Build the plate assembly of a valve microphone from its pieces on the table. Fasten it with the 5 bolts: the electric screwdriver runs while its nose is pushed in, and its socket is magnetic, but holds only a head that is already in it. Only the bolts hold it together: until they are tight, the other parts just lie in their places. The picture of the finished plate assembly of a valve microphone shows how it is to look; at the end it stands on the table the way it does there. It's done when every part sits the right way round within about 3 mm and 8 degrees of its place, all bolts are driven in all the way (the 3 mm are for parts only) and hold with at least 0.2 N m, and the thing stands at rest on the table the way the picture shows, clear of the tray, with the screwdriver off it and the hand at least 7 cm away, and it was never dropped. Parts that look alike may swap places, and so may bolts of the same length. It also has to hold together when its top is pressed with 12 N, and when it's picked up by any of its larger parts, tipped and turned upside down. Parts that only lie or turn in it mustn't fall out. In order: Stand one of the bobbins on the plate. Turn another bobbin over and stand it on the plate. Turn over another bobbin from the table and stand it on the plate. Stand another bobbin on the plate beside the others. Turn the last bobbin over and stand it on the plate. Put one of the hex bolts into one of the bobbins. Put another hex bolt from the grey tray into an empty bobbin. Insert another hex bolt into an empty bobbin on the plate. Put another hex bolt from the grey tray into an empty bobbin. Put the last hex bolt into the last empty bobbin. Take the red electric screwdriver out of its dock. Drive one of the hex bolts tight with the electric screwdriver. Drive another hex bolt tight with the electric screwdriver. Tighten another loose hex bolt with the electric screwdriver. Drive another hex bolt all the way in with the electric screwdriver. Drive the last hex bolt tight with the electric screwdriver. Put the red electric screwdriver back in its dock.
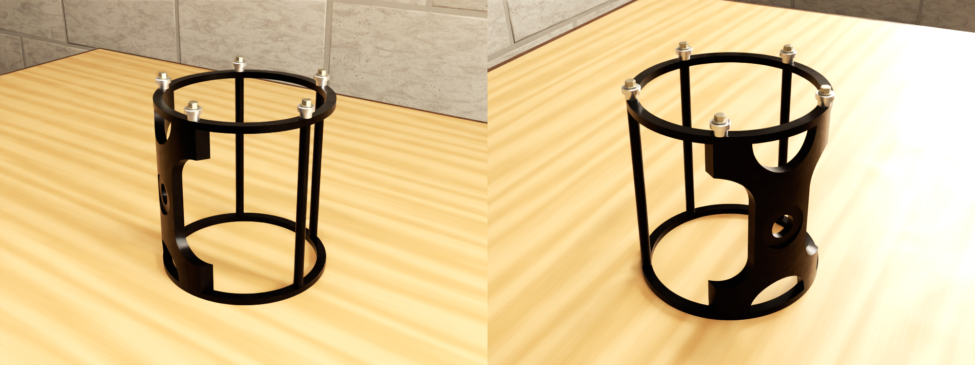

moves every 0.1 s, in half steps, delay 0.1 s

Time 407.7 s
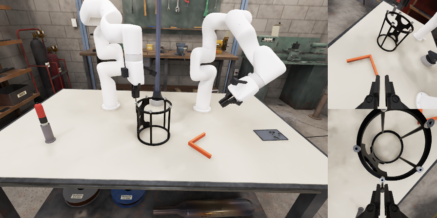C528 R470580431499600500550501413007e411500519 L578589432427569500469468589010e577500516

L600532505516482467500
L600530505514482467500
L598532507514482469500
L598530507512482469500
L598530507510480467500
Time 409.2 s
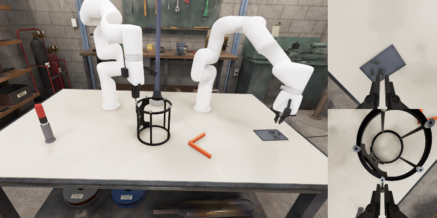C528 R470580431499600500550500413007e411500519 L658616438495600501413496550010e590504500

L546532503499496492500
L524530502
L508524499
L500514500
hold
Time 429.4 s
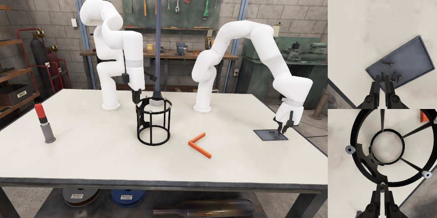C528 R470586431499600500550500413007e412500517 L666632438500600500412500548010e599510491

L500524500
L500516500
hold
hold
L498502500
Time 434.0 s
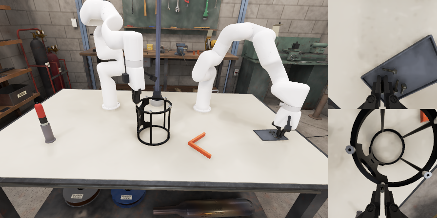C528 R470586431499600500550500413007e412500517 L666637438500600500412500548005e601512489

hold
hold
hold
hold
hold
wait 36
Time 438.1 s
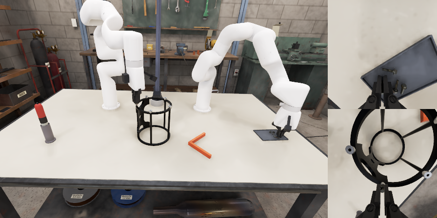C528 R470586431499600500550500413007e412500517 L666637438500600500412500548004e601512489

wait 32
R500500500500500500514
R500500500500500500506
hold
hold
hold
R500486500 L500490500
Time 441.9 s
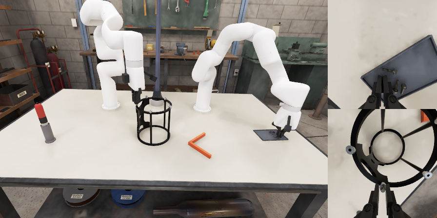C528 R470586431499600500550500413013e412500517 L666637438500600500412500548004e601512489

R500464500 L498468500500498500500
R516442495500502498500 L482444497500492504500
R537432492 L454434495501484512500
R559428490 L428440493503478518500
R571432489500502500500 L416446492503474520500
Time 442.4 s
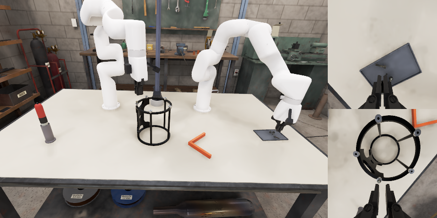C528 R476573430500600500549500413013e412500517 L659626438495600500409495540004e596508494

R575442487 L412454494505470520500
R577448487500502500500 L408458492506468522500
R569458489502502500500 L408460490508468525500
R555470492 L412462494508468525500
R543478493 L412462492510466525500
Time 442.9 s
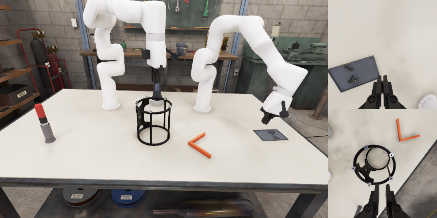C528 R495559427500600501547500412013e421502505 L635614436476597500404476512004e587503503

R536482496 L414462492512466527500
R518490497 L414464492514468527500
L414464490514466527500
R502498500 L412468490516466527500
L412470494518466529500
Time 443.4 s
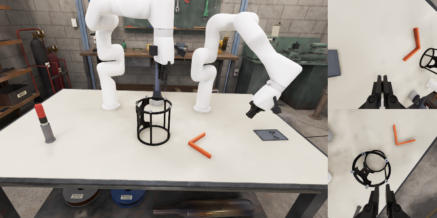C528 R501555426500600501548500412013e425504500 L612604434454589500413455478004e582501508

L410470494522468530500
R500500500 L414470494522470528500
L412470492524470528500
L414472490524472528500
L414472490526474528500
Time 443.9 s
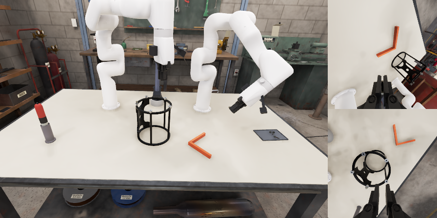C528 R501556426500600501548501412013e425504500 L588596432433574501438444445004e579500511

L416470490528474526500
L416468492528474526500
L414468494530476526500
L416470494530480526500
L412470492530480526500
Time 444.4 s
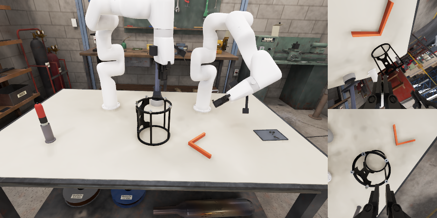C528 R501556426500600501548501412013e425504500 L564588430417556501467452419004e577500513

L412472492530482526500
L412472492530484526500
L410470492530486524500
L410468494531488522500
L410468494529488522500
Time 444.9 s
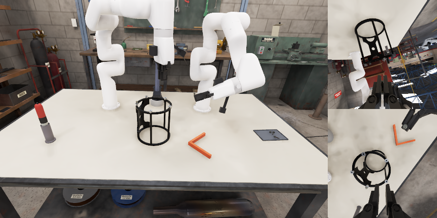C528 R501556426500600501548501412013e425504500 L540579428406535502488473404004e575500513

L404470493529490522500
L408474494525492520500
L412478496523494518500
L422486499517494513500
L434492497510496507500
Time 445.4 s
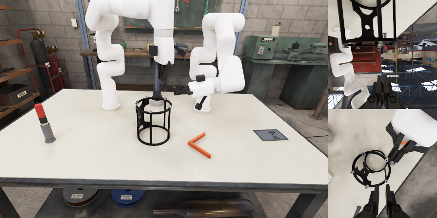C528 R501556426500600501548501412013e425504500 L515572426402517502498497400004e573500513

L450498499504498502500
L460500499
L476500500
L490500499500498500500
hold
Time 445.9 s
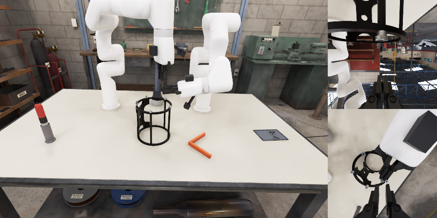C528 R501556426500600501548501412013e425504500 L504571426401515501499500400004e572500512

hold
hold
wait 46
R500504500
R502520500
R504534502
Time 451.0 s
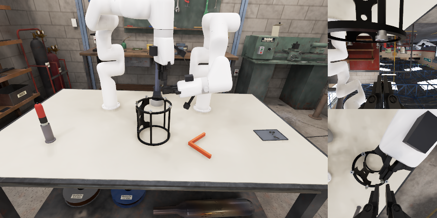C528 R501556426500600501548500412013e425504500 L504571426401515501500500400004e572500513

R502534502
R502526502
hold
R500504500
hold
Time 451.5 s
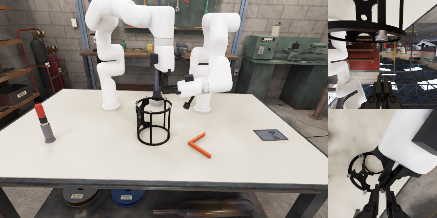C528 R502563427500600501548501412013e425504500 L504571426401515501500500400004e572500513

hold
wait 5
R500500500500502500487
hold
R500500500500500500500
hold
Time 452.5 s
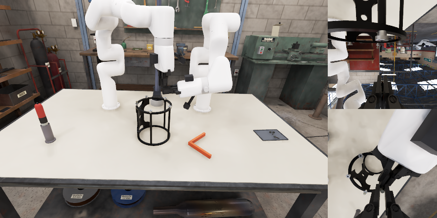C528 R502563427500600501547500412008e425504500 L504571426401515501499500400004e572500513

hold
hold
hold
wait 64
L500500500500500500514
L500500500500500500505
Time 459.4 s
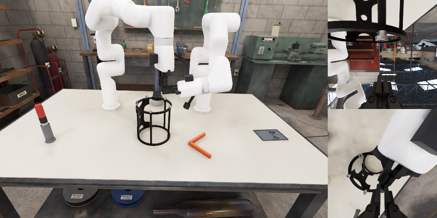C528 R501563427500600501547500412007e425504500 L504571426401515501499500400004e572500513

hold
L500500500
L508500501
L530502500
L556506500498500496500
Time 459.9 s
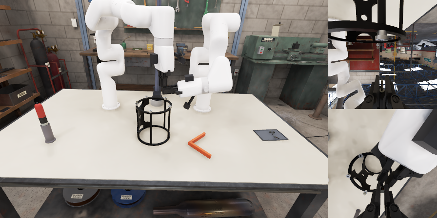C528 R501563427500600501547501412007e425504500 L504571426401515501499500400011e572500513

L580516501495502488500
R496500506 L596522505491502481503
R485504521 L604524503489502479500
R473508536 L602524505490506477500
R463516550 L604526505490506473500
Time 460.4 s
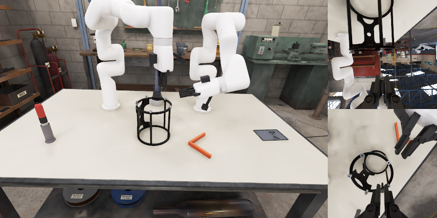C528 R500564429500600501547501412007e423503503 L526576427404527500499494400011e574500515

R452522559 L604528505490506471496
R447524565 L602528505488508469500
R447526567 L604532505488508469500
R453528565 L604534501488508469500
R462530554 L600536501488508467500
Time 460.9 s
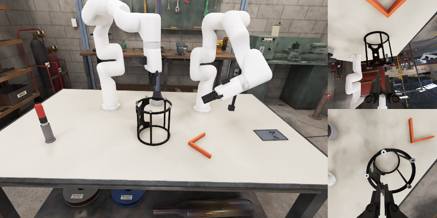C528 R487569445500600500547500412007e412500521 L555583428414551500491485402011e575500515

R471534538 L600532501488510465500
R480536523 L604532503488512465500
R491534509 L606530503490512465500
R498524502 L606532503490512465500
R500512500 L604528503490512465500
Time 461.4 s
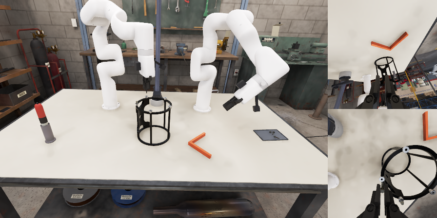C528 R481579454500600501547501412007e407501529 L583592429433574501476479405011e578500513

L606530505492512465500
L606528503492512465500
L608530505494514466500
L606528503494514466500
L604534505494514468500
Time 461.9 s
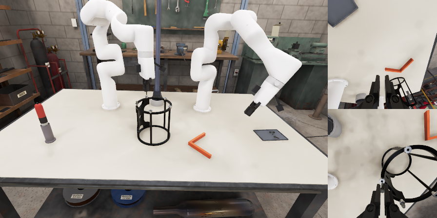C528 R480580454500600501547500412007e407501529 L612600431459591500460482410011e580501510

L604534505496514470500
L602534503496512470500
L598534501496512472500
L604538503498510474500
L596538503500510476500
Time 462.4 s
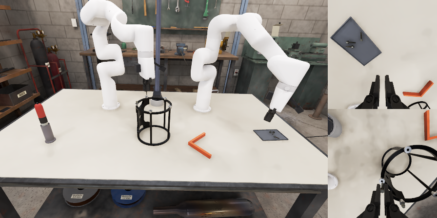C528 R481580454500600501547500412007e407501529 L640609432484599500445492417011e585502504

L586536500499508480500
L572538501499506486500e534516474
L554538502499504490500
L526536500
L506528498
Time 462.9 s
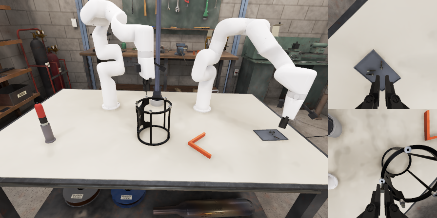C528 R480580454500600501547500412007e407501529 L661619433499600501440500420011e594506496

L502516500
L500504498
hold
hold
hold
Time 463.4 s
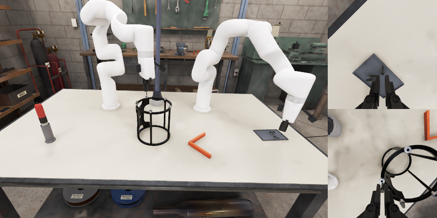C528 R481580454500600501547500412007e407501529 L662623433500600500439500420011e595507494

hold
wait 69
R500504502
R498508502
R500510502
R500506500
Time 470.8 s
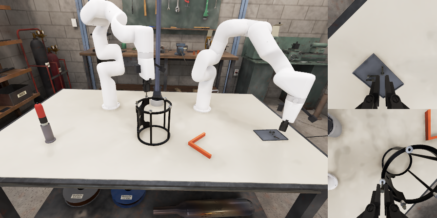C528 R480581454500600501547501412007e407501529 L662623433500600500439500421011e595507494

R500506500
R500506500
R502506500
R502506500
R500506500
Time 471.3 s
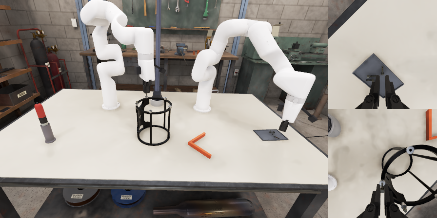C528 R481583454500600501547501412007e407501529 L662623433500600500439500421011e595507494

R500506500
R500506500
R502506500
R502506500
R500508500
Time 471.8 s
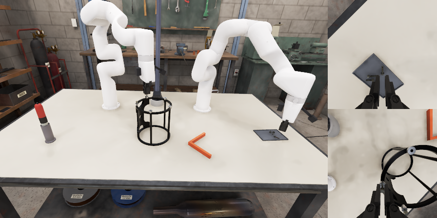C528 R481585454500600501547501412007e407501529 L662623433500600500439500421011e595507494

R500508500
R500508500
R500506500
R500500500
R498500500
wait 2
R500500500
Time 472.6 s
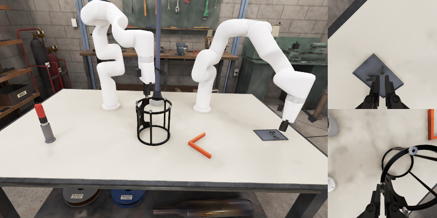C528 R481586454500600501547501412007e408501528 L662623433500600500439500421011e595507494

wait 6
R500498500
R500496500
R500494500
R498498500
hold
R498504500
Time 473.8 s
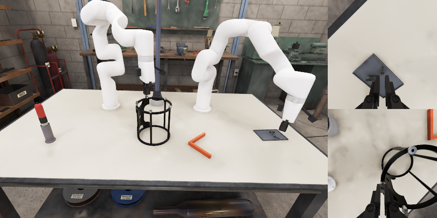C528 R480585454500600501547500412007e407501529 L662623433500600500439500421011e595507494

R500504500
R500506500
hold
R500506500
R500508500
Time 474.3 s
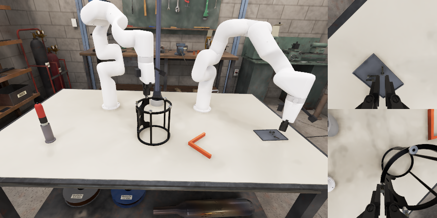C528 R480586454500600500547500412007e407501528 L662623433500600500439500421011e595507494

R500500500
hold
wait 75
L500514500
L502534500
L500550500
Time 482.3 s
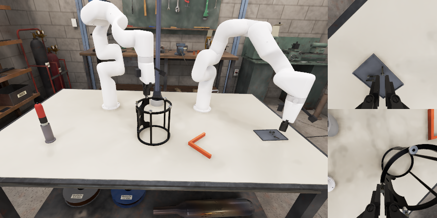C528 R480586454500600501547500412007e407501528 L662624432500600500439500421011e596508493

L502550496500498500500
L500540498
L500530502
L500516500
hold
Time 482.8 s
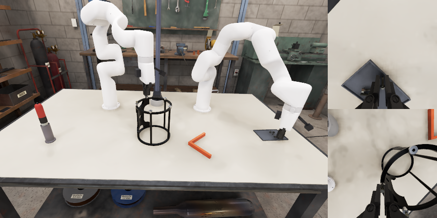C528 R480586454500600501547500412007e407501528 L662635432500600501440500420011e600512488

hold
L500500500500500500503
L500500500500500500503
L500500500500500500503
L500500500500500500496
hold
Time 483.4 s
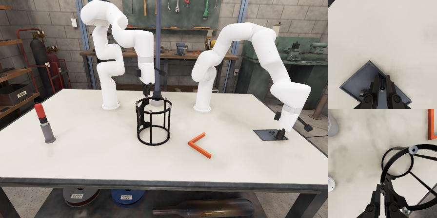C528 R480586454500600501547500412007e408501528 L662636432500600500440500420014e600512488

hold
hold
hold
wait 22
L498500502
L494500504
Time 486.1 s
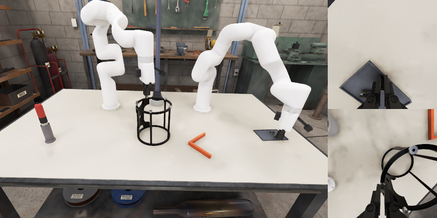C528 R480586454500600501547500412007e407501528 L662636432500600500440500420007e600512488

L490500505
L487500509
L487498511
L487498511
L487500509
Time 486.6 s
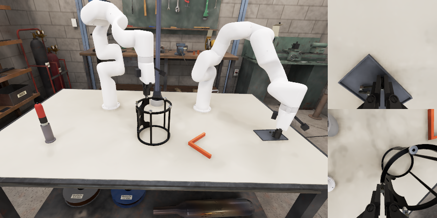C528 R480586454500600501547500412007e408501528 L659636434500600500440500420007e599510489

L485502511
L487498509
L487498509500500500505
L492500505
hold
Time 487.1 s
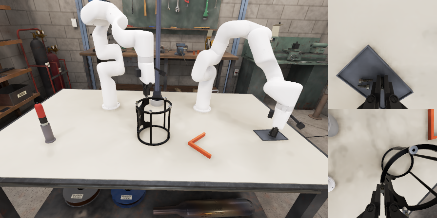C528 R480586454500600501547500412007e408501528 L656636437500600500440500420007e597509491

L500500500
hold
L504500498
L506500496
L504502496
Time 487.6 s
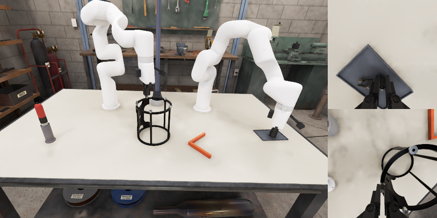C528 R480586454500600501547500412007e407501528 L656636437500600500440500420012e597509491

L502504496
L502506498
L500508498
hold
hold
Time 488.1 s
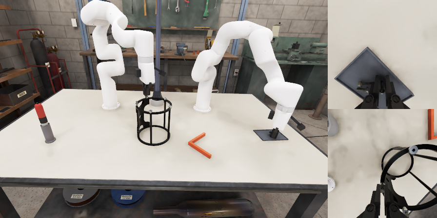C528 R480586454500600501547500412007e407501528 L657637436500600500440500420012e598510490

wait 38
L500504500
hold
hold
L500504500500500500494
L500504500500500500494
L500504500500500500494
L500504500500500500489
hold
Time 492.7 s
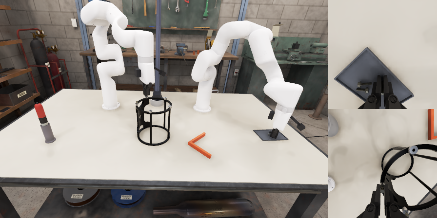C528 R480586454500600501547500412007e407501528 L657637436500600500440500420005e598510490

hold
hold
hold
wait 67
R500500500500500500514
R500500500500500500506
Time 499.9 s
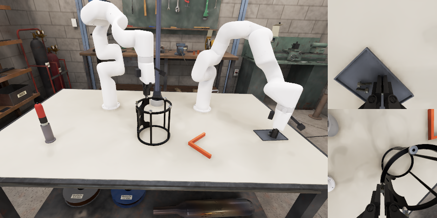C528 R480586454500600501547500412007e408501528 L656637436500600500440500420004e598510490

hold
hold
R500498500 L500502502
R502482500 L500484502
R504458496 L496462502500500502500
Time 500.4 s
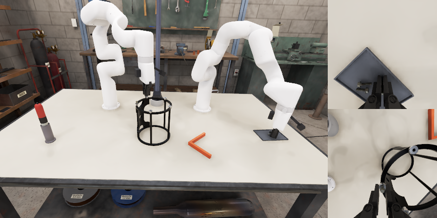C528 R480586454500600501547501412013e407501528 L656637436500600500440500420004e598510490

R515438481 L478440497500496506500
R527432462500498502500 L450436497501494514500
R540430447 L426438493501492518500
R548436439500498500500 L416446492502490522500
R551446435500498500500 L408452494502490524500
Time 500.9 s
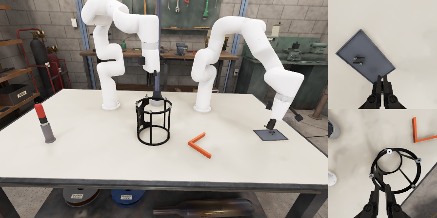C528 R488568445500600500548500412013e411500523 L644622435490599500444494417004e590504499

R549450433500498500500 L406452494502490526500
R542462443 L404456493504490528500
R533468450 L404458493506488530500
R527478464500498500500 L406460492506488530500
R520484473 L402460491506488532500
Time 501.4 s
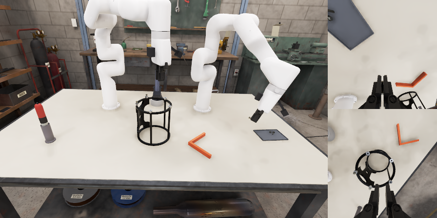C528 R499557429500600500549500413013e422502505 L618610434466594501456485411004e582501508

R511492487 L404460491506488532500
R504496494 L406462492506488532500
L404464493508488533500
L406464498508488533500
L406464494508490533500
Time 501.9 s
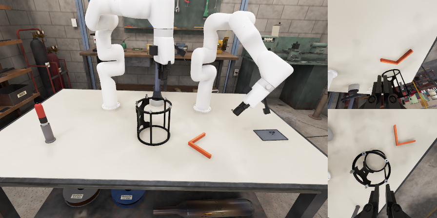C528 R501555427500600500550500413013e425504500 L593600432441581501472480406004e579500512

L403464489510490535500
L401466489512490535500
L402464491510490533500
L400462493510492531500
L400462491512492531500
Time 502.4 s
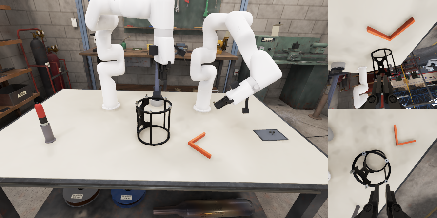C528 R501555427500600500550500413013e424504500 L566590430420560501486483402004e577500513

L400464491512492531500
L408464492510492529500
L406464492510494529500
L406464494510494529500
L402466495510496527500
